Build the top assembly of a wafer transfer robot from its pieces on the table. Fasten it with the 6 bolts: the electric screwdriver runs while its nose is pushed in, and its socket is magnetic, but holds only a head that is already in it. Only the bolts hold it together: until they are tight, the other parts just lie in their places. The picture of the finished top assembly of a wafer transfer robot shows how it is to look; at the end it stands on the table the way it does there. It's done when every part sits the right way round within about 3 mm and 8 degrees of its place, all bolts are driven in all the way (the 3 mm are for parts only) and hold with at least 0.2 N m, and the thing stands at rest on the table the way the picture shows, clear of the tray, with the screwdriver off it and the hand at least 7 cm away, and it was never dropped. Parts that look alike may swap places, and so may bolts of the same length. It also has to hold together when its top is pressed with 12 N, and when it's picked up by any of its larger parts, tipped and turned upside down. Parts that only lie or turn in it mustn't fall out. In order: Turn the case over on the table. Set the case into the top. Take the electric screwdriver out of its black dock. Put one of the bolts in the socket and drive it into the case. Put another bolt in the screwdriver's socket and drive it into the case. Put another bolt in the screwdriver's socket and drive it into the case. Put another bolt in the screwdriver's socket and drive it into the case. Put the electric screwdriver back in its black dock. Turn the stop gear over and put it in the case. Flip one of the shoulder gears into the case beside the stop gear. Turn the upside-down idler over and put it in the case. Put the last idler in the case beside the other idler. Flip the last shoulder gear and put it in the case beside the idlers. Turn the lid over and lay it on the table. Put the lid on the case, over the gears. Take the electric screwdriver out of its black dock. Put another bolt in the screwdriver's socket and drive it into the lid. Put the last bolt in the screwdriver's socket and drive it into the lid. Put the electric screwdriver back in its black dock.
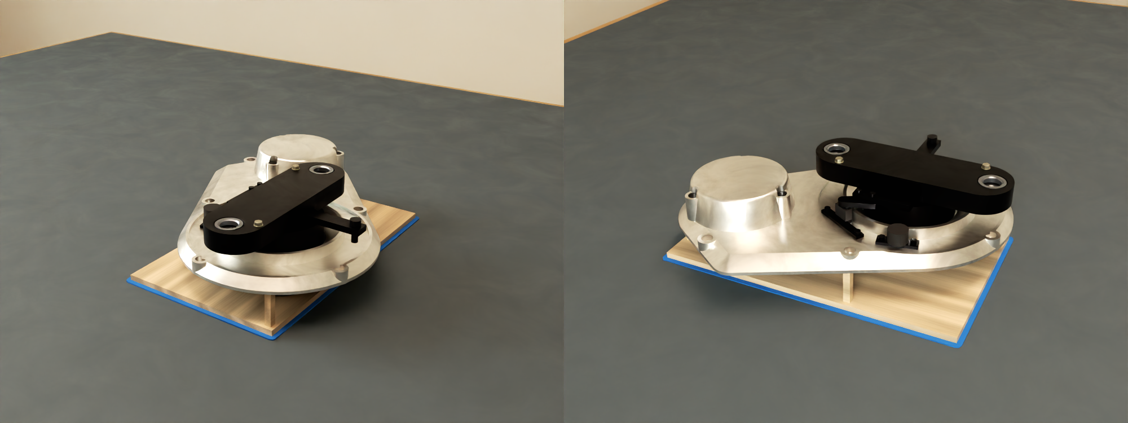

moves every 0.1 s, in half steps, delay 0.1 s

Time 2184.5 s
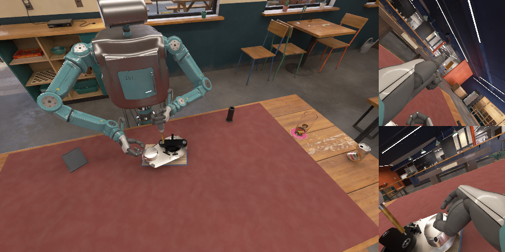C545 R442685390591541502504496400005t518533607i518561608m507544574e339629415 L452636398408487464463509592000t566405580i522458576m505458575e523657498

hold
hold
hold
hold
hold
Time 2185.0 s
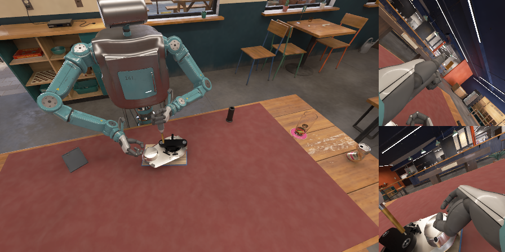C545 R442685390591541502504496400005t518533607i518561608m507544574e339629415 L452636398408487464463509592000t566405580i522458576m505458575e523657498

hold
hold
hold
hold
hold
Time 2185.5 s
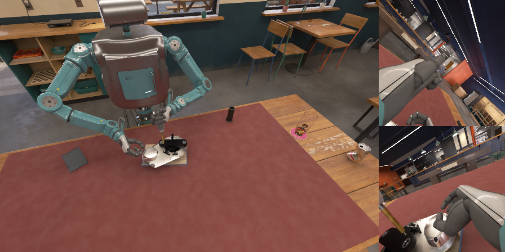C545 R442685390591541502504496400005t518533607i518561608m507544574e339629415 L452636398408487464463509592000t566405580i522458576m505458575e523657498

hold
hold
hold
hold
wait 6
